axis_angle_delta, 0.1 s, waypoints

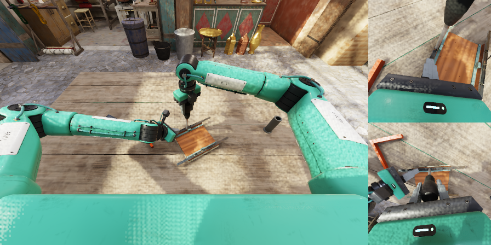R 552 -14 187, -1 -1 -100, 59 -81 0, 37. L 521 39 53, 51 -50 -70, -70 -71 0, 0. Base. Head 0 52. Camera 128 1 633, 61 0 -79, 0 -100 0

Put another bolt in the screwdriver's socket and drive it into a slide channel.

right position: 0.0 0.0 -0.5; rotation: 0.29 0.16 -0.94 0.8; gripper: 2.8
left position: 0.0 0.1 -0.6; rotation: -0.79 -0.43 0.45 0.3
base: 0.0 0.1 0.0
head: 1.0 0.0
